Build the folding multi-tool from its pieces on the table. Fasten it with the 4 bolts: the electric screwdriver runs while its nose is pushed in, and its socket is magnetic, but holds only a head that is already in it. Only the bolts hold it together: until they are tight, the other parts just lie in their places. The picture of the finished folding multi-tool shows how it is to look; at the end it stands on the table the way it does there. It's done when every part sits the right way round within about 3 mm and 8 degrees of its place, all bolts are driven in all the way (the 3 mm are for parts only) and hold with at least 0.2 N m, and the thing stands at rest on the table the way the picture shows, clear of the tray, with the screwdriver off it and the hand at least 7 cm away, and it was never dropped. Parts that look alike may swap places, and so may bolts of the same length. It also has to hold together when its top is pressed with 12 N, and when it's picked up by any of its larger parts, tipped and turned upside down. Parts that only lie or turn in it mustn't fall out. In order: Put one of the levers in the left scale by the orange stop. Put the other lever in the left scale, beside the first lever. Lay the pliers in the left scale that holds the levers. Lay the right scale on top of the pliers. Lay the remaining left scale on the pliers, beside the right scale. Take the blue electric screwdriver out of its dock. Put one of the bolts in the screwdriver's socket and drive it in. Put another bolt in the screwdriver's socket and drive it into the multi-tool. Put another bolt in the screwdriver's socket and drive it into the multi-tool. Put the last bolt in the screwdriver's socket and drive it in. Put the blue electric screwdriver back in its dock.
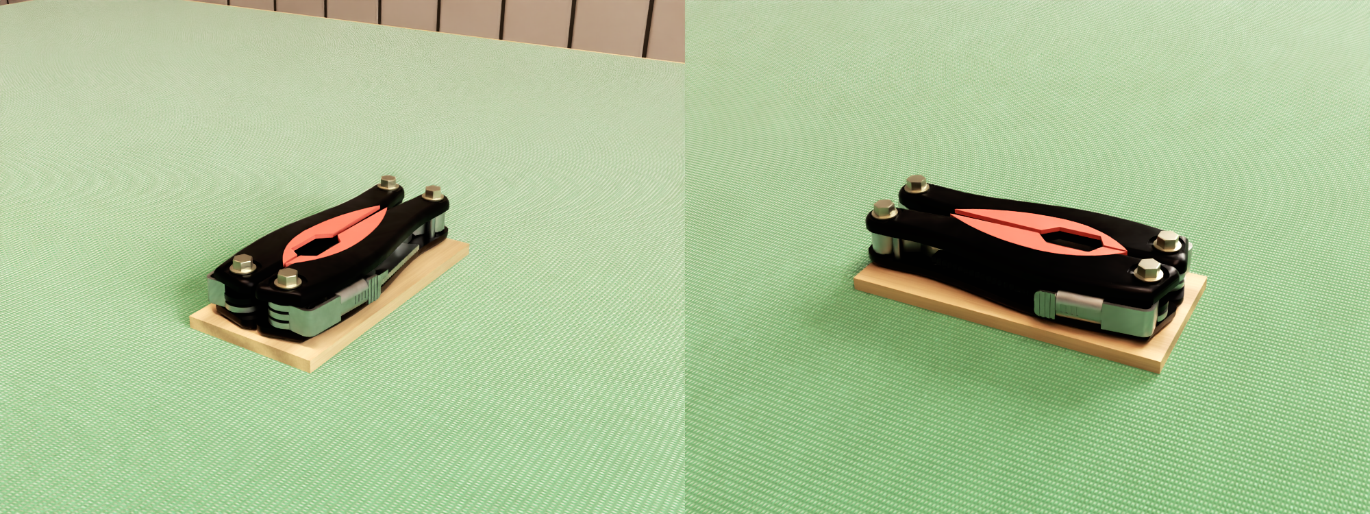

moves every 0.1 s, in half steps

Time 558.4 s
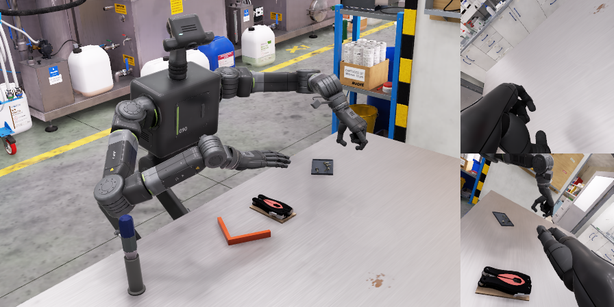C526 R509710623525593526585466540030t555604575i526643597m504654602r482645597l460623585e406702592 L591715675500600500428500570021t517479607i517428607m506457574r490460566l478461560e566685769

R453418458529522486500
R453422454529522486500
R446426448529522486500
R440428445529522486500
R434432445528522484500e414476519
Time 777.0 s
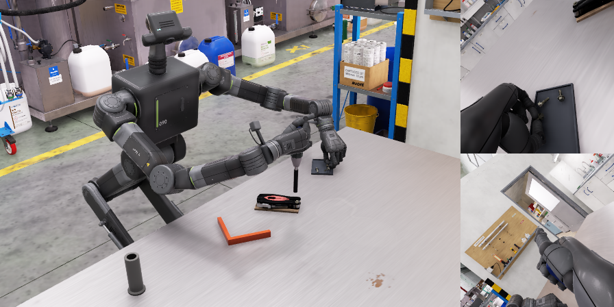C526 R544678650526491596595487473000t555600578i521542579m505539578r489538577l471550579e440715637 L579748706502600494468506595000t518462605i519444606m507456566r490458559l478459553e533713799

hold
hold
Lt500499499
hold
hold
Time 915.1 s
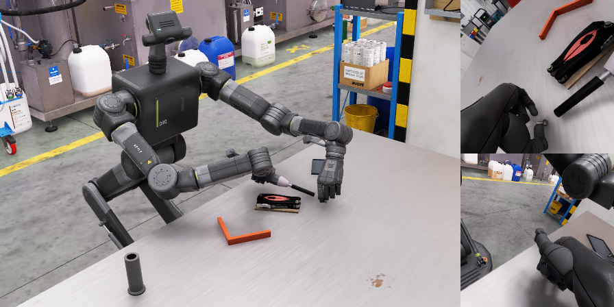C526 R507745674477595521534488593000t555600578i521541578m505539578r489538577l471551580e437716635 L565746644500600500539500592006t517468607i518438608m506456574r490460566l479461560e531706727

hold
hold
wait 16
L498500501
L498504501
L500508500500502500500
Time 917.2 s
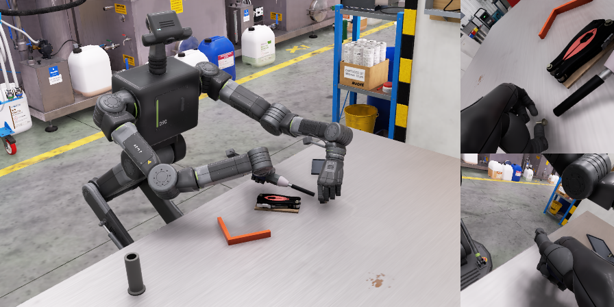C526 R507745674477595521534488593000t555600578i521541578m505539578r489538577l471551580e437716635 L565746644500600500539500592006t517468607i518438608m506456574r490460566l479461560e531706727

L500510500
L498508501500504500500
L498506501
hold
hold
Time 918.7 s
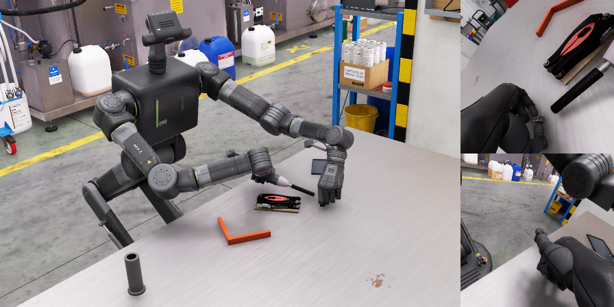C526 R507745674477595521534488593000t555600578i521541578m505539578r489538577l471551580e437716635 L565749644500600500541500591003t517466607i518440608m506456574r490460566l479461560e531705725

Li500505501
Li500505501
Lt500499500
Lt500498500i501505500
Lt500497500
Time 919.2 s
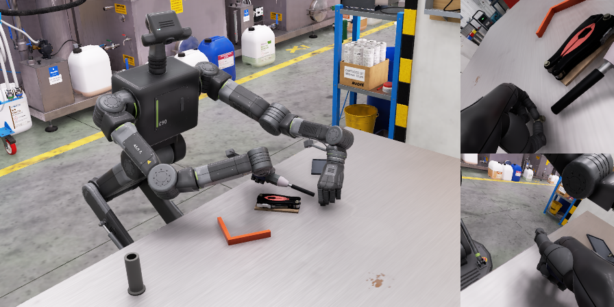C526 R507745674477595521534488593000t555600578i521541578m505539578r489538577l471551580e437716635 L565749644500600499541501591000t517463607i519445608m506456574r490460566l479461560e531705725

Lt500496500i500501500
Lt500499499i500502499m500500499l500500499
Lt500498498i500503498m500500497r500500497l500500497
Lt501499498
Lt501497498i501504498m500500497r500500497
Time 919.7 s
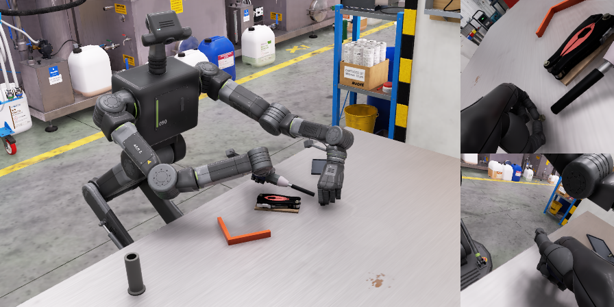C526 R507745674477595521534488593000t555600578i521541578m505539578r489538577l471551580e438716635 L565749644500600499541501591000t517462606i519446608m506456572r490460564l479461557e531705725

Lm500500497r500500497l500500498e490506489
Lm500500497l500500498
Lm500500497r500499497l500499498
L497502504i500503499m500500497l500499498
hold
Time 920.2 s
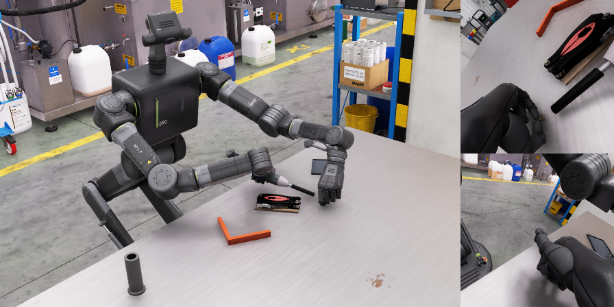C526 R507745674477595521534488593000t555600578i521541578m505539578r489538577l471551580e438716635 L565749644500600500541500591000t518462606i519447607m506456567r490459560l479460554e530706724

Lr500499499
hold
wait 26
Lt500498500
hold
hold
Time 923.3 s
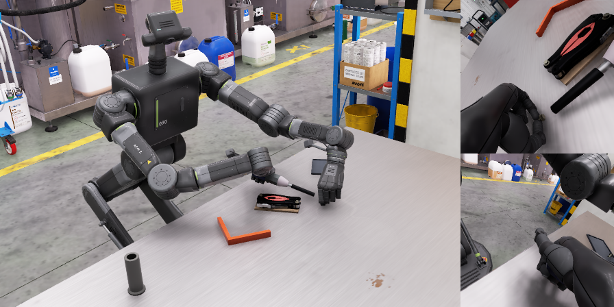C526 R507745674477595521534488593000t555600578i521541578m505539578r489538577l471551580e438716635 L565749644500600500541500591000t518462606i519447607m506456566r490458559l479460554e529706724

Lt500497498i501504498
Lt500495497i501506497m500500499r500499499l500499499
Lt500494497m500499498r500499498l500499498
Lm500499497
Lt501495498i501506497r500499498l500499498
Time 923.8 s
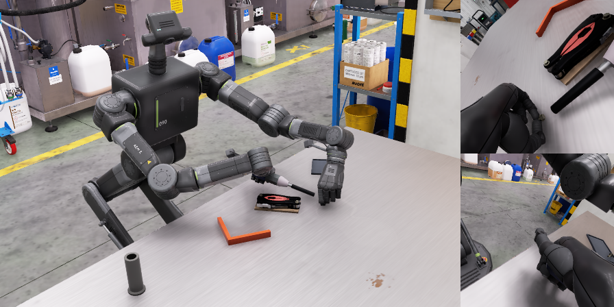C526 R507745674477595521534488593000t555600578i521541578m505539578r489538577l471551580e438716635 L565749644500600500541500591000t517461605i519447607m506455564r490458557l478459552e529706724

hold
Lt501498500i501504499l501500500
Li501504498m500501502r500501501l501501502
Lm500501503r500501502
R498492501 L497498504t500497499
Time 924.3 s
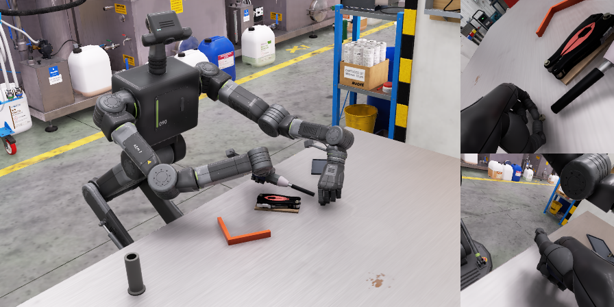C526 R507745674477595521534488593000t555600578i521541578m505539578r489538577l471551580e438716635 L565749644500600500541500591000t518462606i519447608m507456565r490458558l479459553e530706724

R496484502 L495490503t500496498i500505497m500500501
R497476504499502498500 L495484503i501506497m500500499r499500499
R498472505499504498500 L494480505t500495498m500499498l500500499
R503478510499506498500 L493486508m500499498r500499498
R504490513497506499500 L492496511i501506496m500499498r500499498l500499498
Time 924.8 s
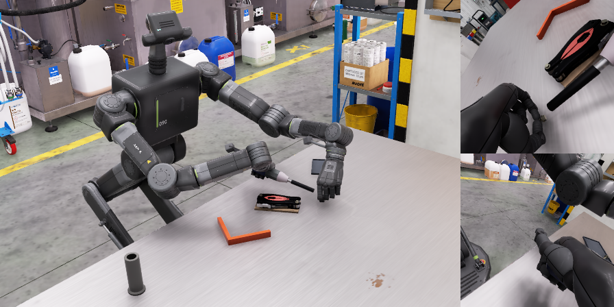C526 R508741675478595522537488592000t555600578i521541578m505539578r489538577l471551580e438715635 L564747645500600500541500591000t517461606i520448608m507455564r490458557l479459552e530707726

R504506513497506499500 L491506509t501495497
R503520512497506499500 L494512505
R502524508 L495512503
R500518504498502496500 L496508502
R498508501 L497506504t501495498
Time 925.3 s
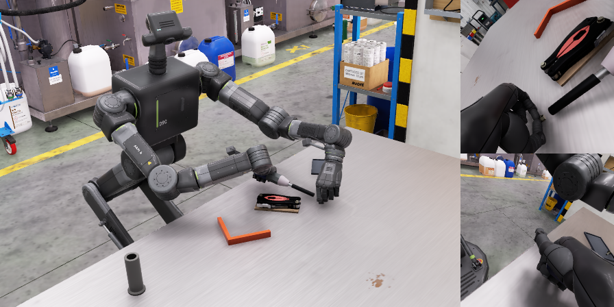C526 R509746677478595521540489591000t555600578i521541578m505539578r489538577l471551580e437717636 L564749646500600499541500591000t517462605i519448607m507455563r490457556l478458551e530709727

hold
hold
hold
hold
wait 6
Lt501495499
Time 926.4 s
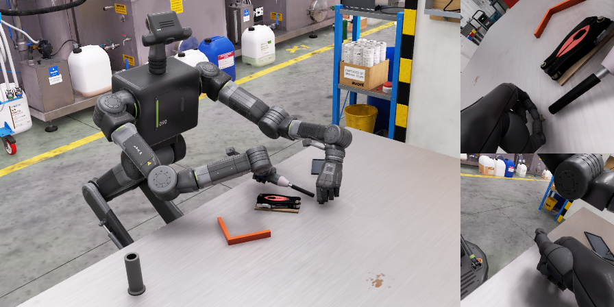C526 R509747677478595521540489591000t555600578i521541578m505539578r489538577l471551580e437718636 L564749646500600499541501591000t517462605i519448607m507455563r490457556l478458551e530709727

hold
hold
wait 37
Lt502496499
hold
Li501507496
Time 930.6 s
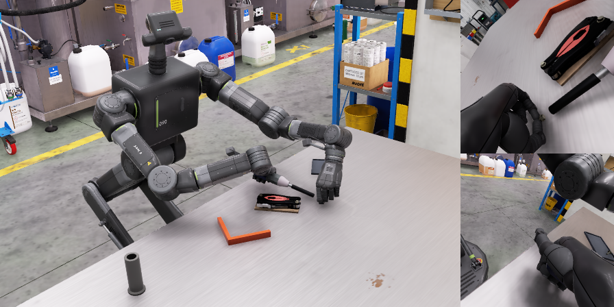C526 R509747677478595521540489591000t555600578i521541578m505539578r489538577l471551580e437718636 L564749646500600499541501591000t518461606i519448607m507455563r490457556l478458551e530709727

hold
hold
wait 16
Li502507495
hold
hold
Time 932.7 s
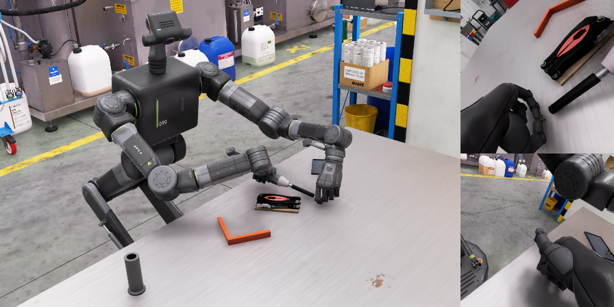C526 R509747677478595521540489591000t555600578i521541578m505539578r489538577l471551580e437718636 L564749646500600500541500591000t518462606i522448607m507455563r490457556l478458551e530709727

L495502503
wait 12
Lt502495499
hold
hold
R500498496499498498500
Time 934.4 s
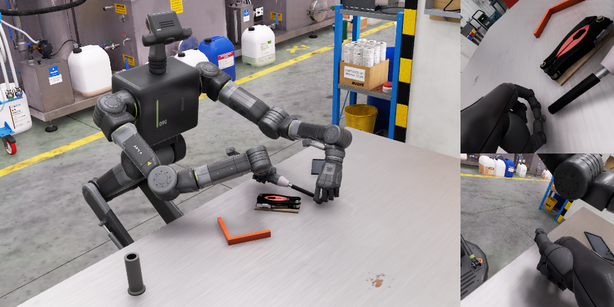C526 R509747677478595521540489591000t555600578i521541578m505539578r489538577l471551580e437718636 L564749646500600500541500591000t518462606i523448607m507455563r490457556l478458551e530709727

R504500489 Lt502495498i498506496
R506500486501496497500
R506500486
R505500487498496496500 Li500506496
R505502487 L496500502
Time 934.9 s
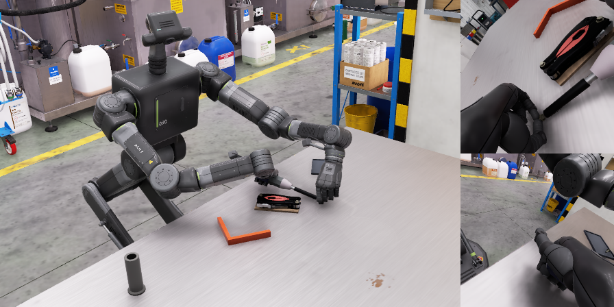C526 R510748674478595521537488592000t555600578i521541578m505539578r489538577l471551580e439717637 L564749646500600500541500591000t519462605i519448607m507455563r490457556l478458551e530709727

R505500491499498498500
hold
Lt501495499
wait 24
Lt501496499
hold
hold
hold
hold
hold
hold
Lt500496499
hold
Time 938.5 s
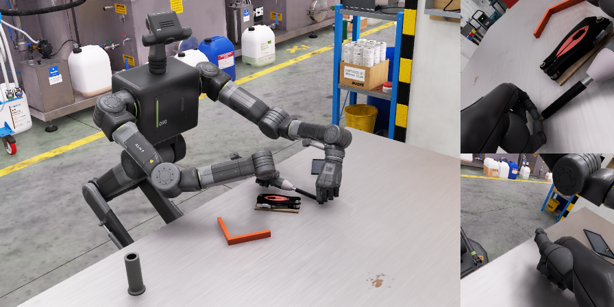C526 R511748673478595521537488592000t555600578i521541578m505539578r489538577l471551580e440716637 L564749646500600500541500591000t518462606i519448608m507455563r490457556l478458551e530709727

hold
hold
hold
hold
Li502507495
hold
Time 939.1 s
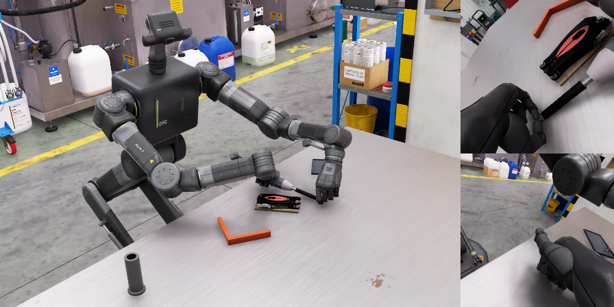C526 R511748673478595521537488592000t555600578i521541578m505539578r489538577l471551580e440716637 L564749646500600500541500591000t518462606i521448607m507455563r490457556l478458551e530709727

Li501507495
L496498502
hold
hold
hold
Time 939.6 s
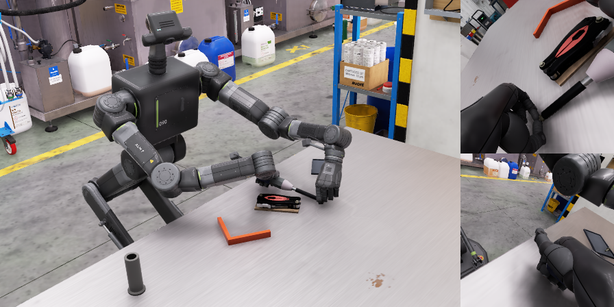C526 R511748673478595521537488592000t555600578i521541578m505539578r489538577l471551580e440716637 L564749646500600500541500591000t518462606i519448607m507455563r490457556l478458551e530709727

hold
hold
hold
hold
hold
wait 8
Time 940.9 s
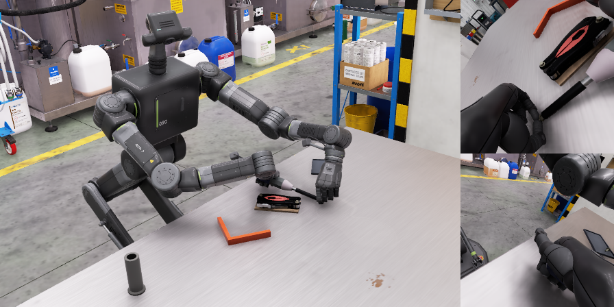C526 R511748673478595521537488592000t555600578i521541578m505539578r489538577l471551580e440716637 L564749646500600500541500591000t518462606i519448607m507455563r490457556l478458551e530709727

hold
Li501506496
hold
hold
hold
hold
hold
hold
hold
Lt501495498
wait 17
R499494503
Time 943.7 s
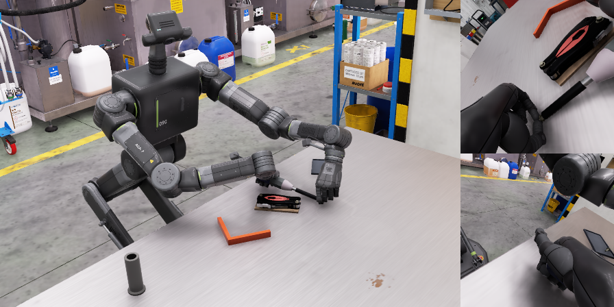C526 R511748673478595521537488592000t555600578i521541578m505539578r489538577l471551580e440716637 L564749646500600500541500591000t518462606i519448607m507455563r490457556l478458551e530709727

hold
R501496502
R502496499
R504496498
R505496497
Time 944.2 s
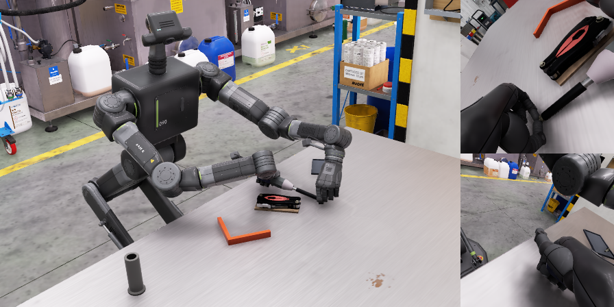C526 R512748673478595521536488592000t555600578i521541578m505539578r489538577l471551580e440716638 L564749646500600500541500591000t518462606i519448607m507455563r490457556l478458551e530709727

R505496497 L496498502500502500500
R506496495
R505496493
R507496492 Lt502495498
R508496494 Lt503494498
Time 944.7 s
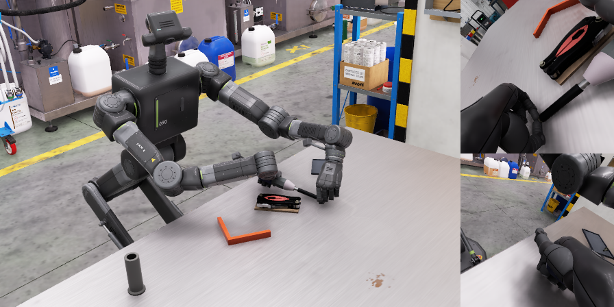C526 R513749673478595521536488592000t555600578i521541578m505539578r489538577l471551580e441715638 L564749646500600500542500591000t517462606i519448607m507455563r490457556l478458551e530709727

R506498495 L496502500
R505498496
hold
R505498496 Lt502495498
Li501506497
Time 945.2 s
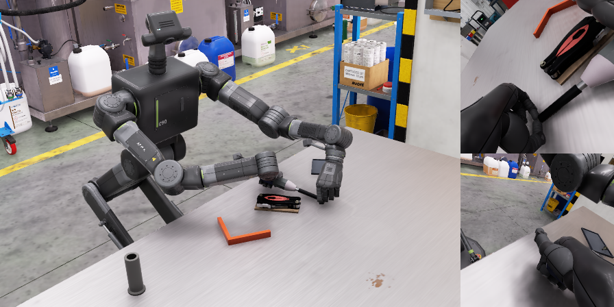C526 R514749672479596521536488592000t555600578i521541578m505539578r489538577l471551580e442715639 L564749646500600500542500591000t517462606i519448607m507455563r490457556l478458551e530708726

hold
hold
hold
Li501506496
hold
hold
hold
hold
hold
hold
hold
hold
hold
Lt502496499
hold
hold
hold
hold
hold
hold
Li501507495
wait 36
R499494498
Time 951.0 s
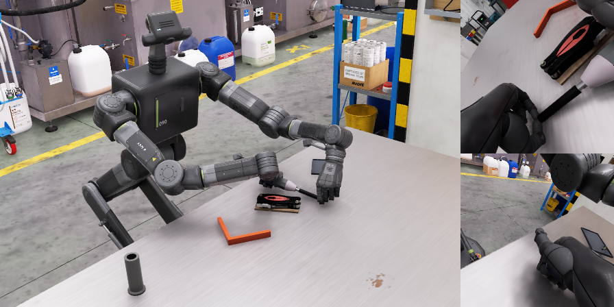C526 R514749672479596521536488592000t555600578i521541578m505539578r489537577l471551580e442715639 L564749646500600500542500591000t517462606i519447608m507455563r490457556l478458551e530708726

R496494502
R495494503
R492492502
Lt501498500i501503498
Lt499500500i500499500
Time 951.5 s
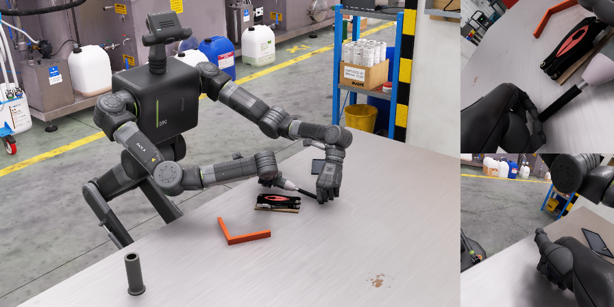C526 R513749673478595521537488592000t555600578i521541578m505539578r489537577l471551580e441715638 L564749646500600500542500591000t518462606i519447608m507455563r490457556l478458551e530709727

Lt499501500
Lt500502500i500498500
Lt500503500i500498500
Lt500504500i499496500
Lt500507501i498490501m500501504r500502504l500501501
Li498489502m500502507r500501504l501502505
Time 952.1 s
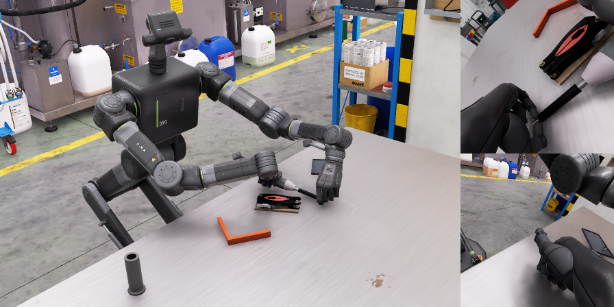C526 R513748673478595521536488592000t555600578i521541578m505539578r489538577l471551580e441715638 L564749646500600500542500591002t517466605i519444606m507455564r490458557l478458551e530709727

Lt500505502i498490502m500500506r500503504l500502504
R498496501 Lt500503501i499493502m500500506r500501505l501502504
L496498502t500500501i499498501m500500505r500501506l500501505
L496496502t500498500i500502500r500500504
L496494502t501495498i501505498m500500499r500499500l500499501
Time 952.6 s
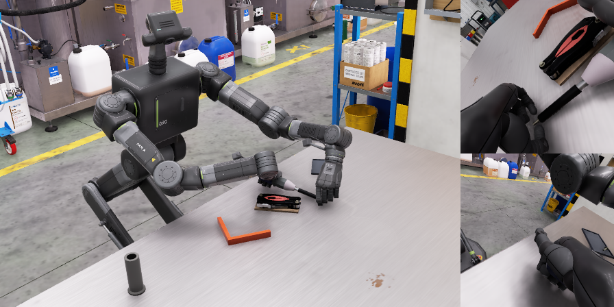C526 R513749673478595521536488592000t555600578i521541578m505539578r489537577l471551580e441715638 L564749646500600500542500591009t517470607i518436608m507456573r490460565l479461559e530709727

Lt501494497i501507497m500500497r500500497l501500497
Li501506498r500500497l501499497
Lt500497499m500500497r500500497l501499498
Lt499504502i499496502m500501503r500500502l500500502
Lt499505503i499495503r500499503l500501503
